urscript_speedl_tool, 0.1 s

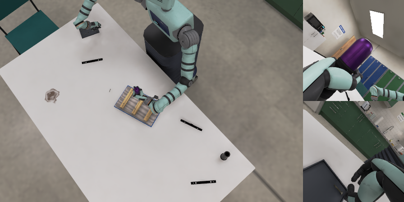R -520 1877 1309, 7 100 4, 88 -8 47, 2, tips 14 29 91, 15 50 92, 5 37 62. L -182 1686 728, -28 -15 95, 94 13 30, 0, tips 31 -52 87, 16 -28 62, 4 -27 62. Base. Camera 1909, -4 94 34, 100 5 0

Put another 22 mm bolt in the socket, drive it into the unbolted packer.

speedl(in_tool([0.000, 0.000, 0.000, 0.00, 0.00, 0.00]), a=5) # right
rq_move(249) # right
set_thumb([0.000, 0.000, 0.000]) # right
set_index([0.000, 0.000, 0.000]) # right
set_middle([0.000, 0.000, 0.000]) # right
speedl(in_tool([-0.020, 0.080, 0.073, -0.33, 0.00, -0.10]), a=5) # left
rq_move(255) # left
set_thumb([0.000, 0.000, 0.000]) # left
set_index([0.000, 0.000, 0.000]) # left
set_middle([0.000, 0.000, 0.000]) # left
set_base([0.000, 0.000, 0.00])
